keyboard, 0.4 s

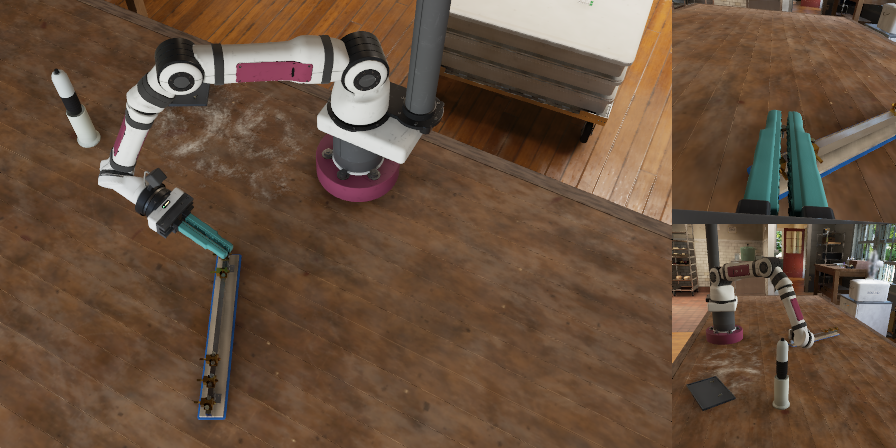R -210 1022 621, 82 21 -53, -54 0 -84, 5. Camera 1848, -1 84 55, 100 1 0

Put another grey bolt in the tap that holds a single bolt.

> a9 f8 s12
